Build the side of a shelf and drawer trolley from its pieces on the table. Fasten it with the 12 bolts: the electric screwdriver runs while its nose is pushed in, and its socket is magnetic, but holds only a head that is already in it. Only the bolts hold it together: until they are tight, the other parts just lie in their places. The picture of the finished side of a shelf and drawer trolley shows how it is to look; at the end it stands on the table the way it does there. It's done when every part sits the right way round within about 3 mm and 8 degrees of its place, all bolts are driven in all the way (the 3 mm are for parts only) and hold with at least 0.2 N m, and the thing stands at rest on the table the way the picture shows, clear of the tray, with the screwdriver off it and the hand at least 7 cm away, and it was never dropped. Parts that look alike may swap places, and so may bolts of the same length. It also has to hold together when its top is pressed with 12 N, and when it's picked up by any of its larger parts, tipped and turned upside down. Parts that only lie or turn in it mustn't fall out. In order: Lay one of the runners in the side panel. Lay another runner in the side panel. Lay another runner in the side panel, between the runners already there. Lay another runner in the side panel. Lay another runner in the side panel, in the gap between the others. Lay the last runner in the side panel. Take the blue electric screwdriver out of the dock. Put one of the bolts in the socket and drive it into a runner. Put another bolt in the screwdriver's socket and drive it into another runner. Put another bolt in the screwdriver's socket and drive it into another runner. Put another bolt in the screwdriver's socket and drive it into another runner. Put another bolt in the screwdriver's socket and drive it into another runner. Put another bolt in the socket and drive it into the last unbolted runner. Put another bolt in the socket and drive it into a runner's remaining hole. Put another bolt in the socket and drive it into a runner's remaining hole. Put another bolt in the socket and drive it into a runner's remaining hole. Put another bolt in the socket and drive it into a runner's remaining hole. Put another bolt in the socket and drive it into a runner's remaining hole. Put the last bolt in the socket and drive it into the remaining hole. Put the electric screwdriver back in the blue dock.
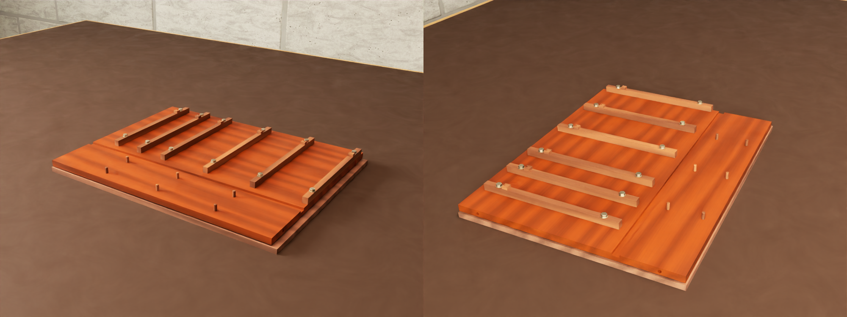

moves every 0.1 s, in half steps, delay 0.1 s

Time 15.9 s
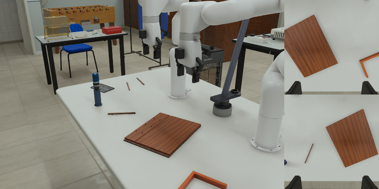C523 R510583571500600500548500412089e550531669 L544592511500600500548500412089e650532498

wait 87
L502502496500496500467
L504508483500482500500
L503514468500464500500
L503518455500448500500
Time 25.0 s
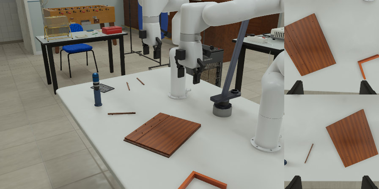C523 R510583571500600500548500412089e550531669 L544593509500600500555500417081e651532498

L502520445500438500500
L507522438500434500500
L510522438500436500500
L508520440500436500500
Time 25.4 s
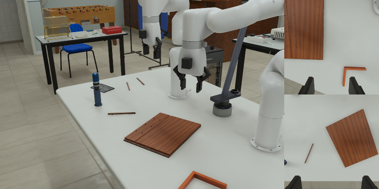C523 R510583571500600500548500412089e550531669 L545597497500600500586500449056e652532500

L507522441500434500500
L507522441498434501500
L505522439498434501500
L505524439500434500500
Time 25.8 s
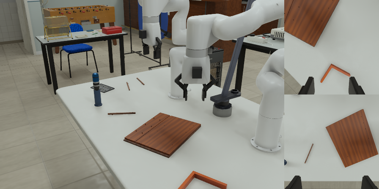C523 R510583571500600500548500412089e550531669 L547601485500600500600500496056e652532503

L505526439500434500500
L505522439498434501500
L508522442500434500500
L505520442500436500500
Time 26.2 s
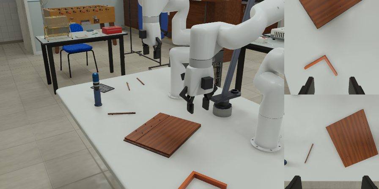C523 R510583571500600500548500412089e550531669 L548607472500600500590500544056e649531505

L505522442500436500500
L505522439498434501500
L508520440498434501500
L507520438499434498500
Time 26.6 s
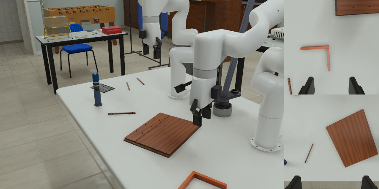C523 R510583571500600500548500412089e550531669 L549612458500600500554500584056e643530506

L505522439500434500500
L505526442500434500500
L507526441498434501500
L507524441498436501500
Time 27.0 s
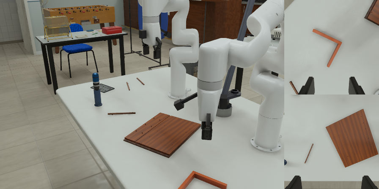C523 R510583571500600500548500412089e550531669 L550616446501600500513499599056e637529505

L508524440500436500500
L507524438500434500500
L507522438500434500500
L507522438499434498500
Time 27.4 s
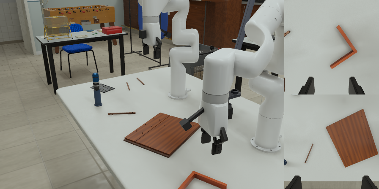C523 R510583571500600500548500412089e550531669 L552621434501600501465500594056e629529502

L507522441497434500500
L505524442498434501500
L507524441498434501500
L505522445500436500500
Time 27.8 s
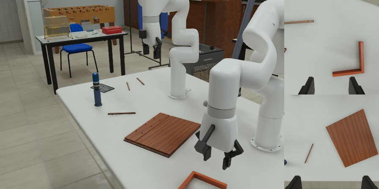C523 R510583571500600500548500412089e550531669 L553626421501600500425500566056e621531497

L506520444500436500500
L510520435498432501500
L507522435498434501500
L505522439500436500500
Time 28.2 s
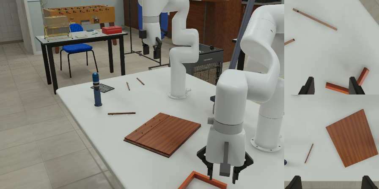C523 R510583571500600500548500412089e550531669 L554631408500600500403500522056e613534491

L506522444500436500500
L508522442500434500500
L508522442498434501500e458528473
L506524444498436501500
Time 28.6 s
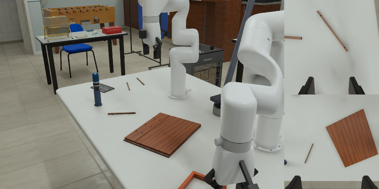C523 R510583571500600500548500412089e550531669 L556636395501600501404501474056e604539485

L505528442500438500500
L508540442500440500500
L506554449500452500500
L504572459497472500500
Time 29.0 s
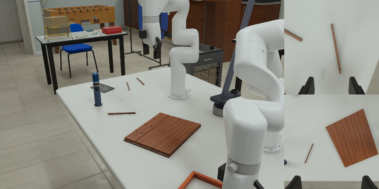C523 R510583571500600500548500412089e550531669 L557643383500600501425501434056e595546478

L505580472498488501500
L501564483
L501542489
L497518497
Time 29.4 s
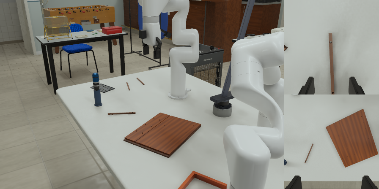C523 R510583571500600500548500412089e550531669 L558658377500600501431501427056e590555470

L500506500499500498500
hold
hold
hold
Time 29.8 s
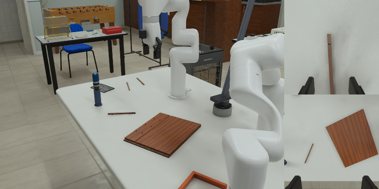C523 R510583571500600500548500412089e550531669 L557659377501600500431501427056e589556470

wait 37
L500500500500500500470
L502502499
L503506495500498500500
L505508493
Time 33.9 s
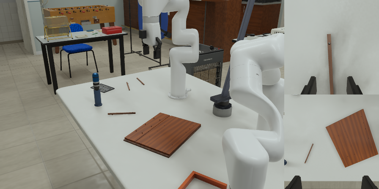C523 R510583571500600500548500412089e550531669 L558659377501600500431501427045e589556470

L506508495
L506508495500498500500
L509510495
L506508495500498500500
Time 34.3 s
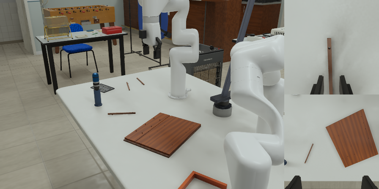C523 R510583571500600500548500412089e550531669 L559661376501600501433501426026e589557469

L506506495
L505508496500498500500
L505508496
L505508496500498500500
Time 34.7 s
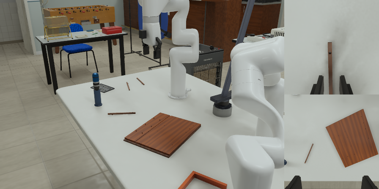C523 R510583571500600500548500412089e550531669 L560663375501600501433501425026e589558468

L505506496
L505510496
L503510497
L502510499
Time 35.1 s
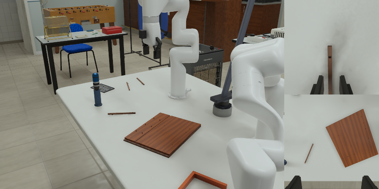C523 R510583571500600500548500412089e550531669 L561664374501600501434501425026e589559467

L502508499
L500508500
L500508500
hold
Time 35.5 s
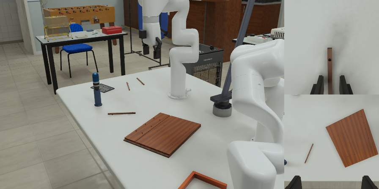C523 R510583571500600500548500412089e550531669 L561666374501600501434501425026e589560466

hold
L498500501
hold
hold
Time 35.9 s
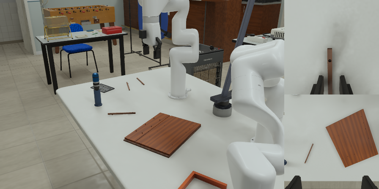C523 R510583571500600500548500412089e550531669 L561667374501600501434501425026e589560466

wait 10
L500500500500500500474
hold
hold
hold
hold
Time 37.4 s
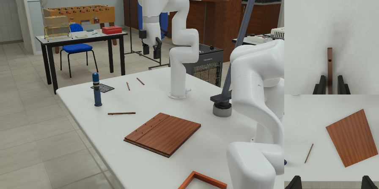C523 R510583571500600500548500412089e550531669 L561667374501600501434501425011e589560466

hold
hold
hold
hold
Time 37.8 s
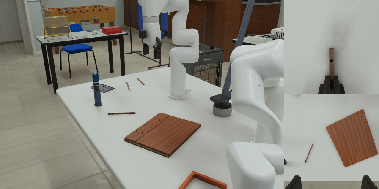C523 R510583571500600500548500412089e550531669 L561667374501600501434501425006e589560466

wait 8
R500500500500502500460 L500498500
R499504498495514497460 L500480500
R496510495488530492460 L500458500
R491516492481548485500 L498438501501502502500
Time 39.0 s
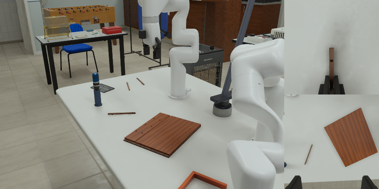C523 R509584571501600497542497409086e551531669 L561664374500600501434501425006e589560466

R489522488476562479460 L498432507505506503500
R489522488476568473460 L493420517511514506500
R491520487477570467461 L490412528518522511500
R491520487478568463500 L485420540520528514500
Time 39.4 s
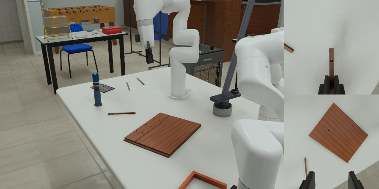C523 R507588568514596476490478403045e553532675 L560646378496600507427502432007e595552470

R490520485480568462500 L476430551523532517500
R490522485483566456500 L468448566522532518500
R488522486483564454500 L465464579520530520500
R489524488486560451500 L463478586520530520500
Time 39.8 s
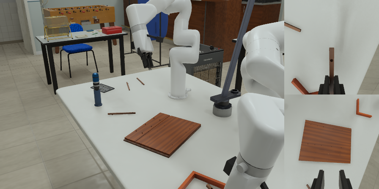C523 R505592565524587458445477420024e554533677 L555635388488597521415501448006e599548471

R492522488489560445500 L460482588520530520500
R491522487491558441500 L459482590520528523500
R491522487492552440500 L462486590517526522500
R491524487495548437500 L465486590517526525500
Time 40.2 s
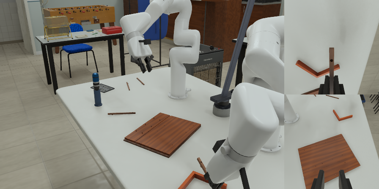C523 R503597562534572439412501452024e554533677 L547631407480591538406493466006e603543475

R490522485496546435500 L462486590515526526500
R491520487496542435500 L462488584514524525500
R488520489497538430500 L461488585514524528500
R488520489499534429500 L462488587514524528500
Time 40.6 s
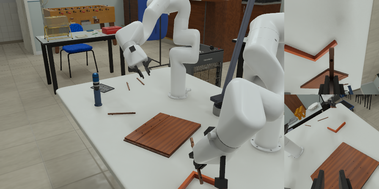C523 R501601559542551425412544482024e551532672 L539628426472582551404478483006e606540480

R488522489500530425500 L465486590514522528500
R489520491502526424500 L463480591512522529500
R488520489502520426500 L465482587511520530500
R487520488502516424500 L463484586512520532500
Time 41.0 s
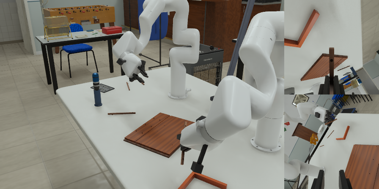C523 R498606557546528416447585499024e545530660 L531625445466570563409459496006e609537484

R491518484502512424500 L463486586512518532500
R497514460501508441500 L466488583509516532500
R507510432500502460500 L464486583509516532500
R519506430498498480500 L462486584511516533500
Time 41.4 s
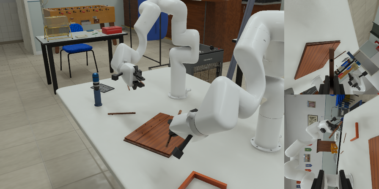C523 R497609548548505412495600503024e538533634 L523621465459554574423436504006e611535488

R517504450499500493500e505508466 L462486584509514535500
R512500471 L462482584510512536500
L463480586509512537500
L462482590508510536500
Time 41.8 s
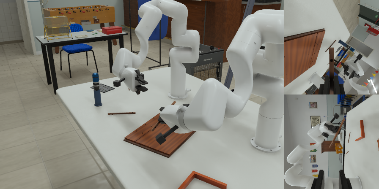C523 R499609541548503412498600503024e539534630 L515618484456537582443418506006e610535490

L459482587508508536500
L459482587509508537500
L463484586509506537500
L465482584508504536500
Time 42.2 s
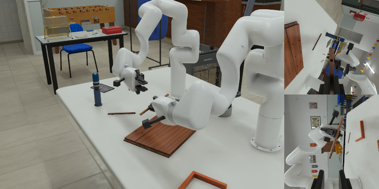C523 R499610541548503412498600503024e539534630 L507615500454522586463407504006e608535491

L463482588508504536500
L464486583508502536500
L464488577508500536500
L472490562505500527500
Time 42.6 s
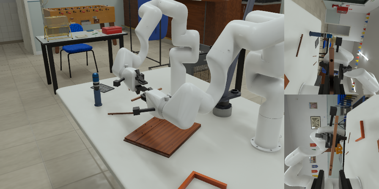C523 R499610542548503412498600503024e539534630 L500611518452505588490401500006e604536492

L482494543505500517500
L490498522504500510500
hold
hold
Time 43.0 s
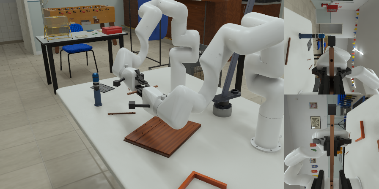C523 R499610542548503412498600503024e539534630 L496610526452496588501400497006e600538492

hold
hold
L500502500
hold
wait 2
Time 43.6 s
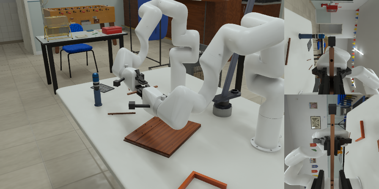C523 R499610541548503412498600503024e539534630 L496610526452496588501400497006e600538492

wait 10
R502502496
R505502488
R508502482
R508502479
R508502482
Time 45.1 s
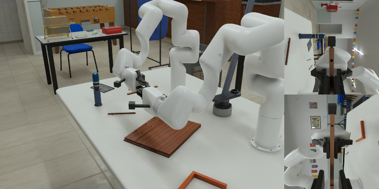C523 R500610539548503412498600503024e539534629 L496610526452496588501400497006e600538492

R510502484
R504500489
R503500492
R500500494
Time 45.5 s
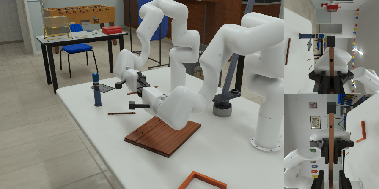C523 R502610536548503412498600503024e539535628 L496610526452496588501400497006e600538492

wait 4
Re487494522
Re489494521
R500500500502500499476
hold
hold
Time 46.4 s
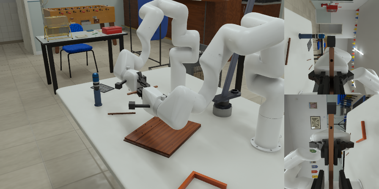C523 R502610535548503412499600503024e539535627 L496610526452496588501400497006e600538492

hold
hold
L500498500
hold
